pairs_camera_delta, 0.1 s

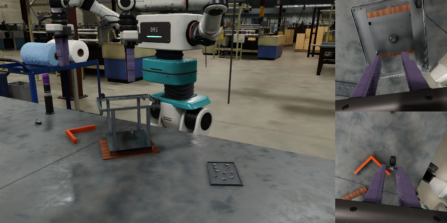R -463 -217 1272, 0 96 28, 32 -27 91, 23. L -137 -126 1049, 1 96 28, -26 -27 93, 43. Base. Camera 459, 0 -96 -29

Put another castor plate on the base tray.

R: position x=-3 y=-1 z=+5 rotation rx=+0.4 ry=+0.4 rz=+0.1 grip=-22 | L: position x=-5 y=+1 z=+1 rotation rx=+0.0 ry=+0.5 rz=+0.7 | base forward=+0 left=+0 turn_left=+0.0
